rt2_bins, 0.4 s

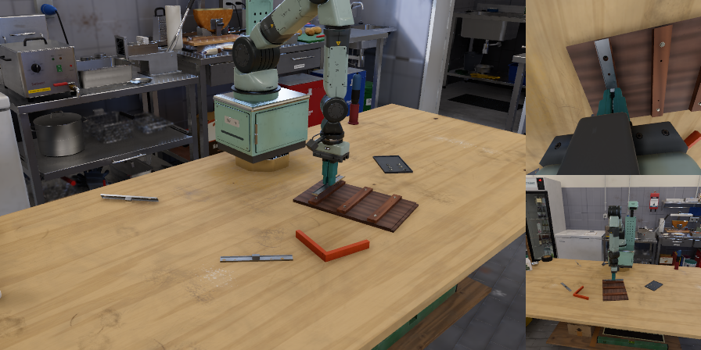R 339 -32 52, 0 -1 -100, 97 23 0, 7. Camera 1220 -1065 647, -69 60 -40, 66 75 0

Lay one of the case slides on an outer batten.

0 128 128 125 128 128 128 254
